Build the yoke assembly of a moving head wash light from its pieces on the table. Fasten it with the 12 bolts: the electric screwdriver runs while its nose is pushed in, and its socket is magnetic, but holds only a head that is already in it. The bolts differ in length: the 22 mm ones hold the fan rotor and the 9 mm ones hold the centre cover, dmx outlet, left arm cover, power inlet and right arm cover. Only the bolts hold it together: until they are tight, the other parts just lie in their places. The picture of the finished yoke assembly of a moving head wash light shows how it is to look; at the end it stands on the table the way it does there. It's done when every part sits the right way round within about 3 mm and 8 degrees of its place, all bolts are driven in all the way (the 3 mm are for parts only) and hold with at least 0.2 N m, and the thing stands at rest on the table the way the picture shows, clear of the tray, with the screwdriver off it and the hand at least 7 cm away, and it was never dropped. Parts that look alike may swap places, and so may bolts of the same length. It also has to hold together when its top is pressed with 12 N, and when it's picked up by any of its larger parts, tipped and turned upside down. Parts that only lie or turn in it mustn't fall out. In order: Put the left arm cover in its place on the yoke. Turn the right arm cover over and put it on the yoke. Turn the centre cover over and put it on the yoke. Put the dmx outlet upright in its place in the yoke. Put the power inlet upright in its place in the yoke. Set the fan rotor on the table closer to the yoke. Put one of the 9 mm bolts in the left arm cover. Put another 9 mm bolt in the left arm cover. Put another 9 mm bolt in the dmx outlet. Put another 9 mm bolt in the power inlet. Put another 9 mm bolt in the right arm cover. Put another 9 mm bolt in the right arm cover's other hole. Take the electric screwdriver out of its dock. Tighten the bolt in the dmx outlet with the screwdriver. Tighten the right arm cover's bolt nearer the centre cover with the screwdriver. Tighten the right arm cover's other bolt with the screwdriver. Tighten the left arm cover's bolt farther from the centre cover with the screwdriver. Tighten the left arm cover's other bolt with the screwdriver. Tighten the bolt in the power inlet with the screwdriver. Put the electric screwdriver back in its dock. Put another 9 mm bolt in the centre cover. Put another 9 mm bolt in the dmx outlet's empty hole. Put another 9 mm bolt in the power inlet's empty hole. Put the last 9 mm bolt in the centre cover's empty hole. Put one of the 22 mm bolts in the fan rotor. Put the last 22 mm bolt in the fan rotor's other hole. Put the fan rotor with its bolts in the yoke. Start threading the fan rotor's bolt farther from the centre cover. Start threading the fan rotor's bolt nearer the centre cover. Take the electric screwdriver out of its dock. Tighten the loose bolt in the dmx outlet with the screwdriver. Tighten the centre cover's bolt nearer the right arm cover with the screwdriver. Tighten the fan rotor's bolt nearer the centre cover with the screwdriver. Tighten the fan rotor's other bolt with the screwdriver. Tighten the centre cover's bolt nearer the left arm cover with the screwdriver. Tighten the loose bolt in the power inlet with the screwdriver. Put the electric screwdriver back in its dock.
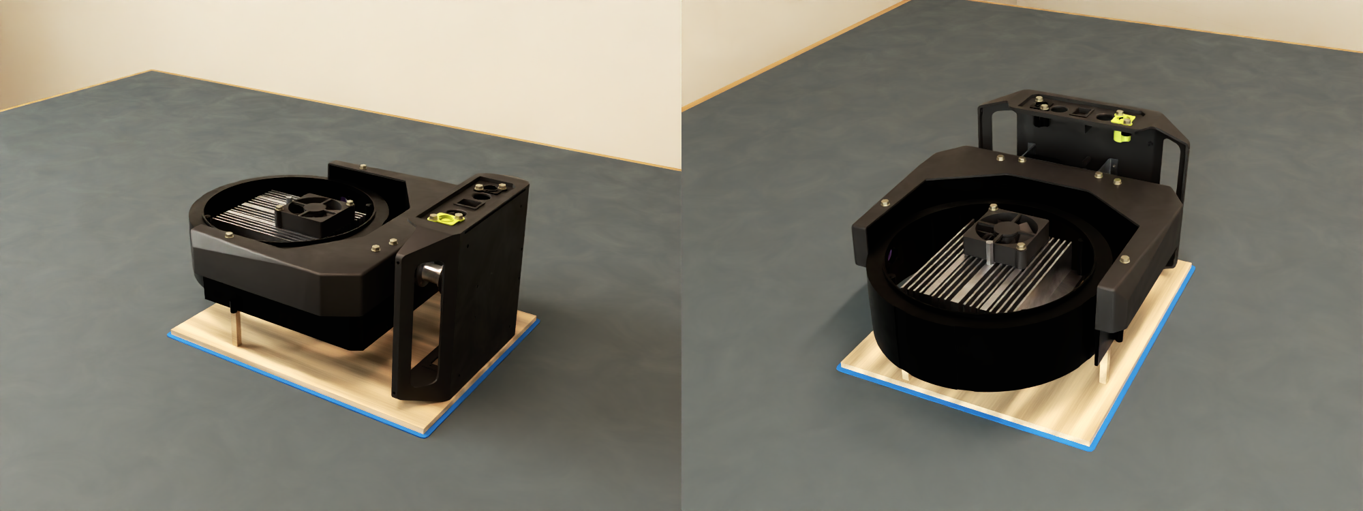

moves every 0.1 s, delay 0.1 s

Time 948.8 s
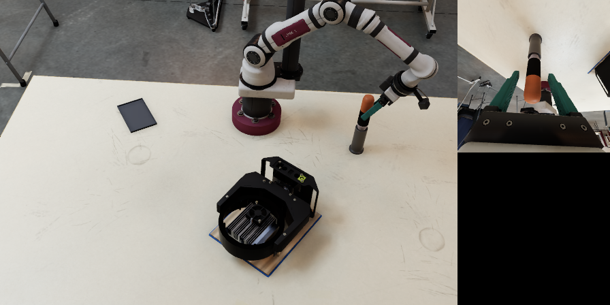C547 R607769543465589530435500424062

R495513504
R494516505
R493517506
R494516505
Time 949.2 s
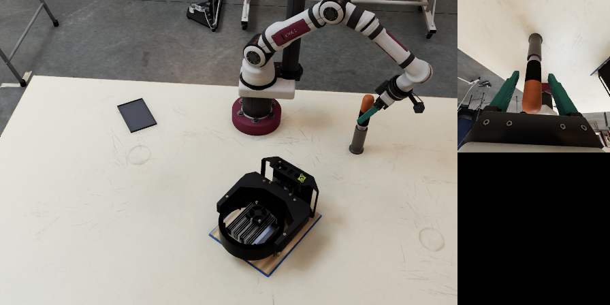C547 R604775545465589530435500424062

R496512504
R497508503
R498505502
hold
